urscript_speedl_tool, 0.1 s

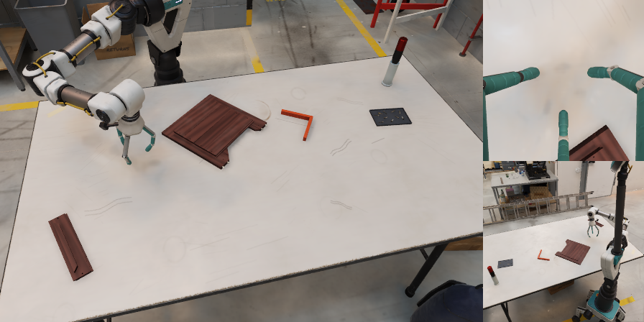R -373 961 875, -18 97 14, 17 -11 98, 79, tips 0 -46 199, 40 23 200, -40 23 200. Base. Camera 1783, 1 76 66, 100 -1 0

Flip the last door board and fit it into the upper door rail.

speedl(in_tool([0.006, -0.006, 0.004, 0.00, 0.00, 0.00]), a=5)
rq_move(139)
set_thumb([0.000, 0.000, 0.000])
set_index([0.000, 0.000, 0.000])
set_middle([0.000, 0.000, 0.000])
set_base([-0.068, -0.242, 0.01])
